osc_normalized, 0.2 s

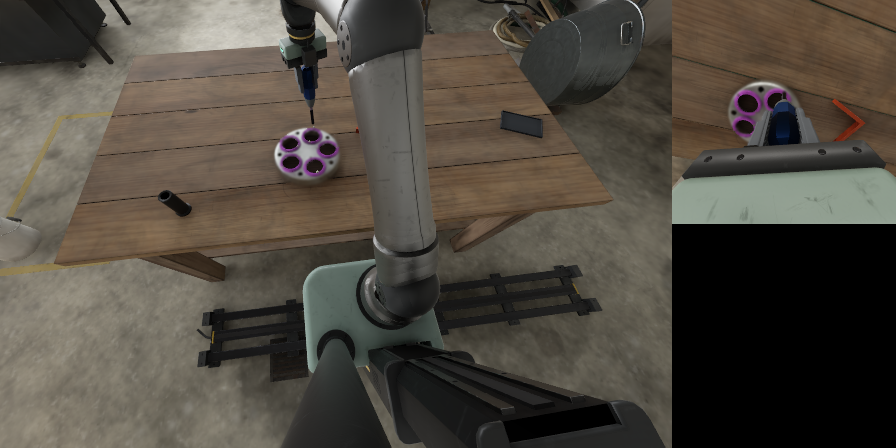R 636 140 192, 0 0 -100, 34 -94 0, 33. Base. Camera -9 142 631, 40 -5 -92, -13 -99 0

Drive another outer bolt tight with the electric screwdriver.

[-0.023, -0.004, -0.008, 0.000, 0.000, 0.000, 0.58, 0.000, 0.000, 0.000]
